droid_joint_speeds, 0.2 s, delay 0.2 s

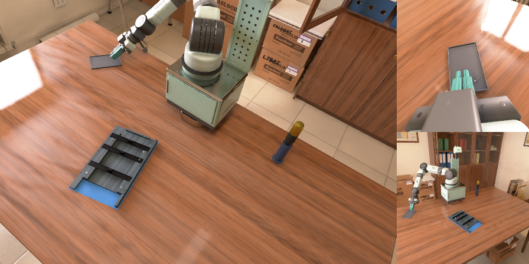R joints 146 81 48 108 -12 3 -86, 5 -527 797, 60 -42 -68, -57 -82 0, 6. Camera 781 397 1703, -56 -28 -78, -57 81 12

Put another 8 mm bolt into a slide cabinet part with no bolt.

[-1.04, -0.84, -0.64, 0.47, 0.37, -0.09, 0.47, 0.96]
